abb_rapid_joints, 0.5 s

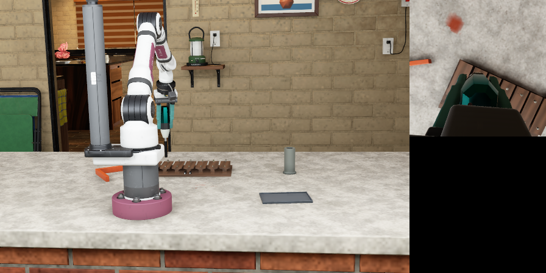R joints 1 33 91 -2 47 -41, 507 21 165, 28 11 -96, 36 -93 0, 34. Camera -1460 -347 487, 98 11 -18, 11 -99 -2
MoveAbsJ [0.7,32.7,90.6,-2.4,47.2,-40.6], vmax, fine, tool0;
g_MoveTo 33.6;

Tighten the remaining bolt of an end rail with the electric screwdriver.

MoveAbsJ [1.5,33.3,90.8,-1.7,46.3,-41.4], vmax, fine, tool0;
g_MoveTo 0.4;
